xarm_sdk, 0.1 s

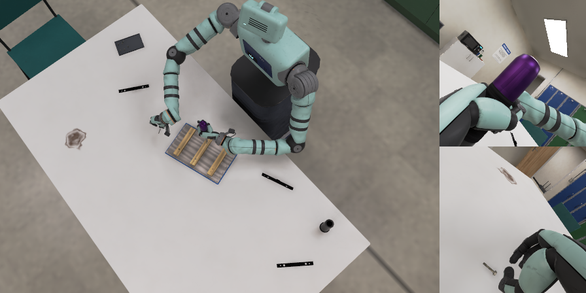R 614 -174 28, 0 -1 -100, 49 -87 1, 2, tips 15 29 90, 15 50 92, 6 36 63. L 469 7 198, -27 -96 11, -96 26 -12, 0, tips 31 -53 87, 16 -28 62, 5 -27 61. Base. Camera 830 697 1909, -19 -29 -94, -76 64 -5
right.set_servo_cartesian([614.1, -173.8, 28.4, 179.6, 0.0, 29.4])
right.set_gripper_position(20)
right.move_thumb(14.7, 28.7, 90.2)
right.move_index(15.3, 50.1, 91.8)
right.move_middle(5.5, 36.3, 62.5)
left.set_servo_cartesian([468.6, 6.7, 198.4, -48.2, -80.8, 122.9])
left.set_gripper_position(0)
left.move_thumb(30.7, -53.0, 86.8)
left.move_index(16.4, -28.2, 61.9)
left.move_middle(5.1, -27.1, 61.2)
base.move(0.0, 0.0, 0.0)

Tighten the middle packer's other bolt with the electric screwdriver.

right.set_servo_cartesian([613.9, -173.7, 28.7, 179.6, 0.0, 29.4])
right.set_gripper_position(19)
right.move_thumb(14.8, 28.6, 90.1)
right.move_index(15.3, 50.2, 91.8)
right.move_middle(5.5, 36.3, 63.0)
left.set_servo_cartesian([468.0, 6.3, 192.6, -50.2, -81.0, 124.6])
left.move_thumb(28.9, -63.9, 79.8)
left.move_index(17.4, -38.2, 41.9)
left.move_middle(5.5, -37.1, 46.3)
base.move(0.0, -0.1, 0.0)
